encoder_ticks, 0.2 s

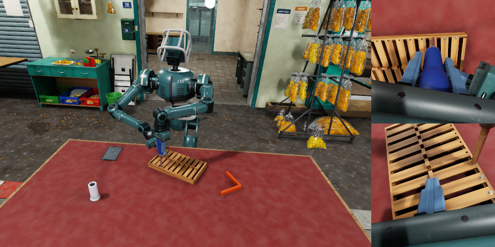R joints 54 31 -80 99 -122 32 1, 477 51 823, 33 74 -59, 92 -40 0, 0. L joints 88 12 -87 61 -93 91 17, 570 61 923, 0 0 -100, -52 -85 0, 36. Torso joints 360. Base. Camera 1544 399 1625, -87 -18 -47, -22 98 3
2664,2397,1143,3179,655,2416,2062,0,3049,2187,1061,2744,989,3085,2247,36,360,0,0,2048

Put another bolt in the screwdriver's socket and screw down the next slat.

2665,2397,1142,3178,657,2416,2061,0,3045,2187,1059,2743,986,3080,2246,0,360,0,0,2048
